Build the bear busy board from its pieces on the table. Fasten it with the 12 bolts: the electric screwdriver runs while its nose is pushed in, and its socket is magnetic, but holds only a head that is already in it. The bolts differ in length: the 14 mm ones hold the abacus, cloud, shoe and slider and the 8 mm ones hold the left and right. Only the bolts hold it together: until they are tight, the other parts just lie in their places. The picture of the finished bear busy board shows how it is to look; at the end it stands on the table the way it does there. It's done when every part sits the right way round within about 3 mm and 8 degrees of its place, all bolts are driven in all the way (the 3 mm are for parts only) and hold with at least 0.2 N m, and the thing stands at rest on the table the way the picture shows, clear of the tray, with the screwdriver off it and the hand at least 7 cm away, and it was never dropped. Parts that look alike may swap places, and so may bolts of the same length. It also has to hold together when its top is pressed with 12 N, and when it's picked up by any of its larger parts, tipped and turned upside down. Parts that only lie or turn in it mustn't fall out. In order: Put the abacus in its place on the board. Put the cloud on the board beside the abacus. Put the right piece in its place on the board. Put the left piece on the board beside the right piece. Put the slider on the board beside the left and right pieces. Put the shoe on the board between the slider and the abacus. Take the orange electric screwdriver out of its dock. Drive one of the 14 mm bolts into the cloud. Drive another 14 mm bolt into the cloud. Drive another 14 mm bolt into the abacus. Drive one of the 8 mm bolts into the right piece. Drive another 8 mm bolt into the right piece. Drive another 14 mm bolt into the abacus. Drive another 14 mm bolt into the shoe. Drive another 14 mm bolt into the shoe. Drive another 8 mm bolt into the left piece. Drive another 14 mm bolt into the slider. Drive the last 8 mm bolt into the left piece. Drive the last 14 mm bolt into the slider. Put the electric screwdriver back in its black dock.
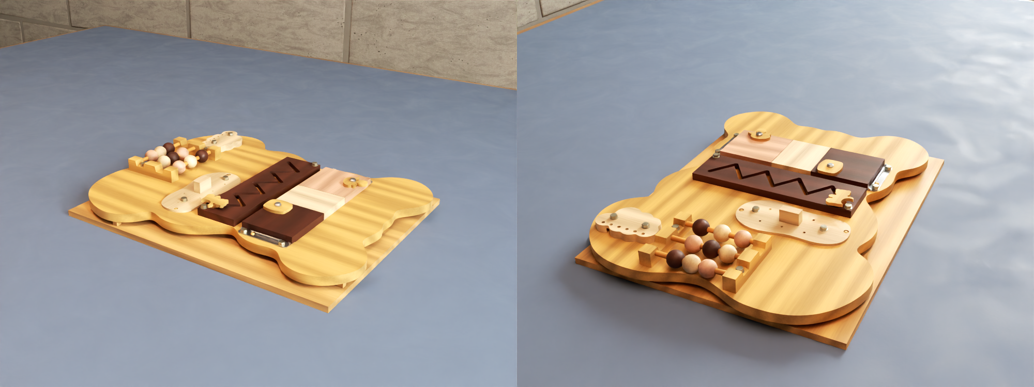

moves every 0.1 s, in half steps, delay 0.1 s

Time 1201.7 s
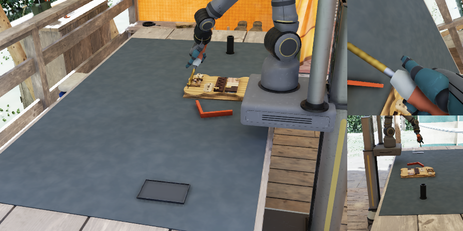C527 R526649657546587515427528563000t557579565i517526567m504521556e585553620

R534470579544500487500
R534476579540502484500
R532482579538504484500
R530492578536504483500
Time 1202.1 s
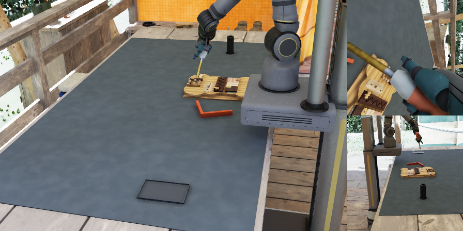C527 R533644672554576536430517569000t557579565i517526567m504521556e585553621

R530500578534504483500
R529516576530504484500
R526532571526504483500
R522550568522504484500
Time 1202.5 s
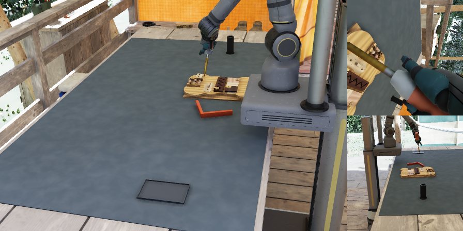C527 R540644687563561548434510574000t557579565i517526567m504521556e577554621

R519560563519504486500
R519564563517504485500
R519562565517504485500
R516560559515504487500
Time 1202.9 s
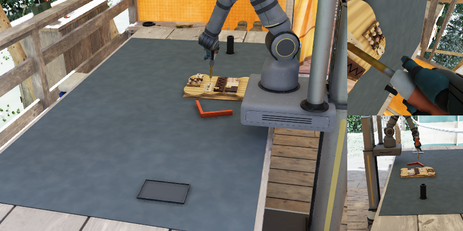C527 R545654698571547552438507578000t557579565i517526567m504521556e557562622

R510556547512502490500
R504542529507500495500
R499522516
R499506506502498500500
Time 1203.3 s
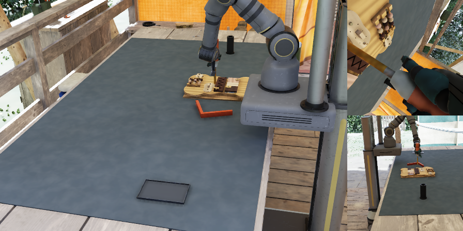C527 R548664707576537554440506580000t557579565i517526567m504521556e543574626

hold
hold
R498498500500500502500
hold
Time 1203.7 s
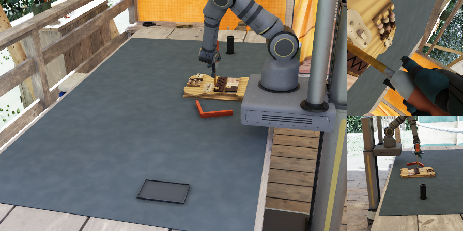C527 R548665708575537554440505580000t557579565i517526567m504521556e542575627

hold
hold
hold
hold
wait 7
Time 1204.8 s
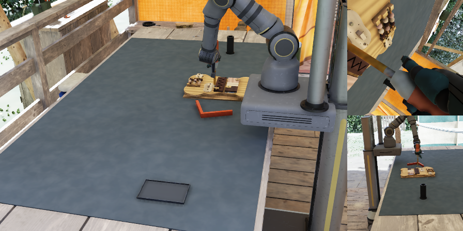C527 R548665708575537554440505580000t557579565i517526567m504521556e542575626

hold
hold
hold
hold
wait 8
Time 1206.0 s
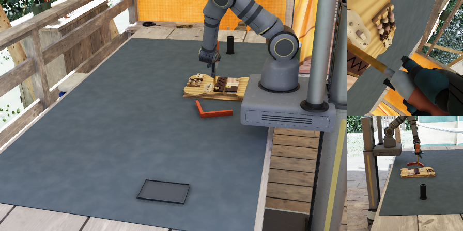C527 R548665708575537554440505580000t557579565i517526567m504521556e542575626

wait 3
R500502500498500502500
R500506500
R500510500
R500512500500500502500
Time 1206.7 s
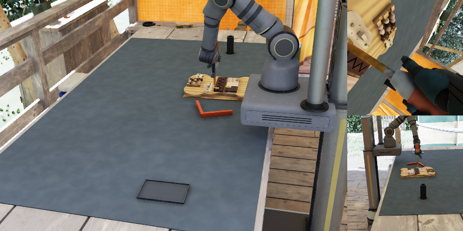C527 R548665708575537554440505580000t557579565i517526567m504521556e542575627

R500510500
R500510500
R500510500
R500510500
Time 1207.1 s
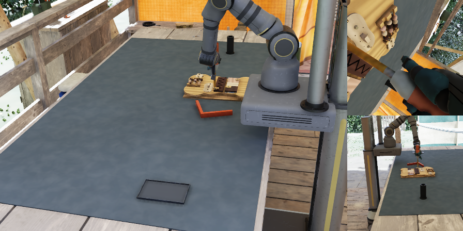C527 R548668708575538554440505580000t557579565i517526567m504521556e540577627

R500498500
hold
hold
hold
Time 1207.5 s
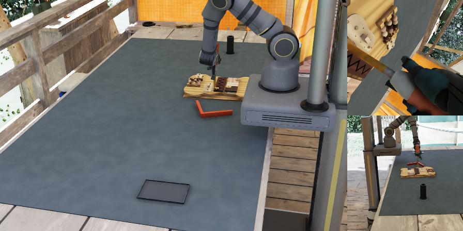C527 R548668708575538554440505580000t557579565i517526567m504521556e540577627

hold
hold
hold
hold
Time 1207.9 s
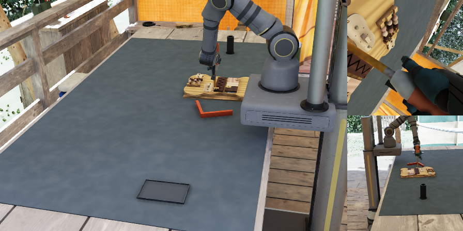C527 R548668708575538554440505580000t557579565i517526567m504521556e540577627

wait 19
R500502500
R500504500
R498504500
R498502500
hold
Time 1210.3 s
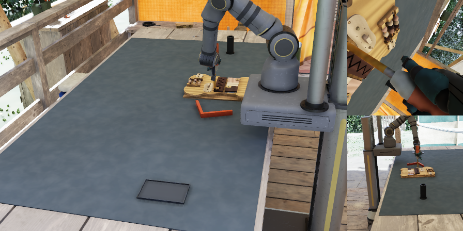C527 R548668708575538554440505580000t557579565i517526567m504521556e540578627

R500502500
hold
hold
hold
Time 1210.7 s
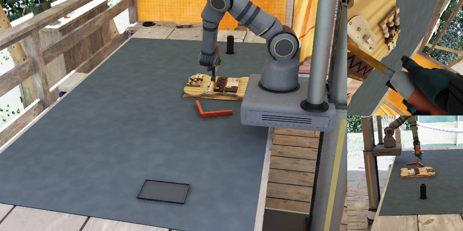C527 R548669708575538554440505580000t557579565i517526567m504521556e539578627

hold
R500500500
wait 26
R500502500
R500506500
hold
hold
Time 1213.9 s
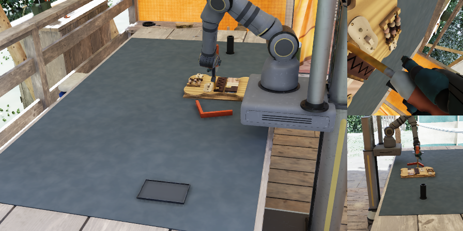C527 R548670708575538554440505580000t557579565i517526567m504521556e539579627

hold
hold
R500502500
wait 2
R500504502
hold
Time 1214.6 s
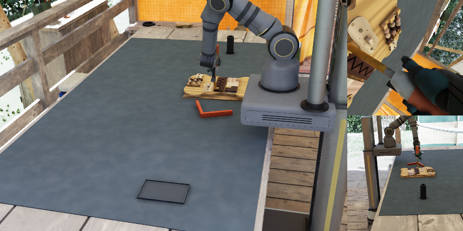C527 R548670708575538554440505580000t557579565i517526567m504521556e539579627

hold
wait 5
R498504500
hold
hold
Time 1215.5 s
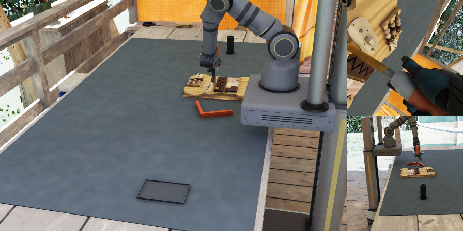C527 R548670708575538554440505580000t557579565i517526567m504521556e539579628

hold
hold
hold
hold
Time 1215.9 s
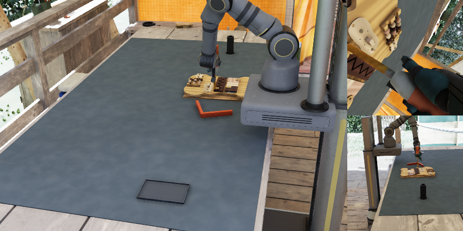C527 R548670708575538554440505580000t557579565i517526567m504521556e539579628

hold
hold
R500504502
hold
